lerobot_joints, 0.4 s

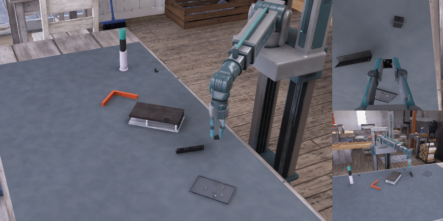R joints -34 78 35 33 2 -73 -34, 487 306 71, 5 7 -100, -92 39 -2, 20. Torso joints 680. Base. Camera 1324 1510 1097, -38 -75 -54, -90 44 2
{"j1.pos": -34.0, "j2.pos": 77.8, "j3.pos": 35.4, "j4.pos": 32.7, "j5.pos": 1.7, "j6.pos": -73.5, "j7.pos": -33.8, "grip.pos": 21, "t1.pos": 680.0, "forward.pos": 0.0, "left.pos": 0.0, "turn_left.pos": 0.0}

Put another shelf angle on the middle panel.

{"j1.pos": -23.5, "j2.pos": 79.0, "j3.pos": 22.6, "j4.pos": 20.0, "j5.pos": 2.7, "j6.pos": -73.0, "j7.pos": -0.2, "grip.pos": 12, "t1.pos": 680.0, "forward.pos": 0.0, "left.pos": 0.0, "turn_left.pos": 0.0}
